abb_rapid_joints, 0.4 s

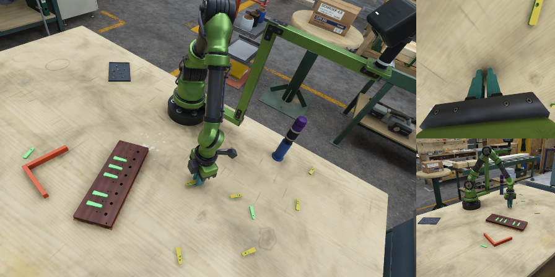R joints -44 25 -2 122 -8 38 62, 258 233 779, 0 0 -100, 51 86 0, 12. Camera 654 378 1460, -62 -24 -74, -53 83 18
MoveAbsJ [-44.0,25.5,-2.2,122.2,-7.7,37.6,61.6], vmax, fine, tool0;
g_MoveTo 11.7;

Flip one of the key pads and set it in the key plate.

MoveAbsJ [-34.7,20.5,3.4,114.0,-13.3,55.9,31.3], vmax, fine, tool0;
g_MoveTo 8.9;
